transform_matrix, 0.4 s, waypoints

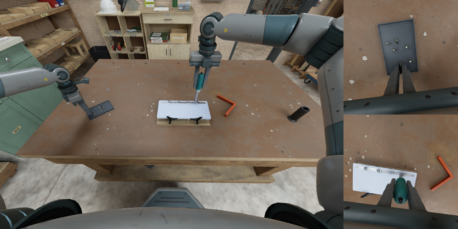R 650 -133 173, 0 0 -100, 1 -100 0, 32. L 586 512 15, 0 0 -100, -76 -65 0, 9. Base. Camera 133 3 551, 64 1 -77, 2 -100 0
right matrix: 1.000 0.008 0.001 0.650 0.008 -1.000 0.003 -0.133 0.001 -0.003 -1.000 0.173; gripper: 0.032
left matrix: 0.649 -0.761 0.000 0.586 -0.761 -0.649 0.003 0.512 -0.002 -0.002 -1.000 0.015; gripper: 0.009
base: 0.000 0.000 0.000

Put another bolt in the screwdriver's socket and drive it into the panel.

right matrix: 1.000 0.008 0.001 0.650 0.008 -1.000 0.004 -0.133 0.001 -0.004 -1.000 0.165; gripper: 0.000
left matrix: 0.649 -0.761 0.000 0.586 -0.761 -0.649 0.002 0.510 -0.002 -0.002 -1.000 0.015; gripper: 0.004
